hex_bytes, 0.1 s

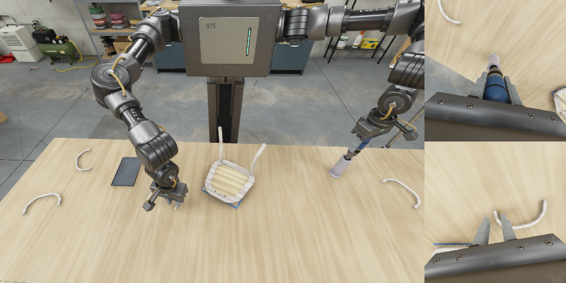R -151 664 310, 0 100 0, -96 0 29, 25. L 511 534 453, 0 100 0, -94 0 -33, 35. Base. Camera 713, -1 74 67, 100 2 0

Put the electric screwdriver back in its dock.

800800800800800800C6D7F97F983E800800800FFF800800800
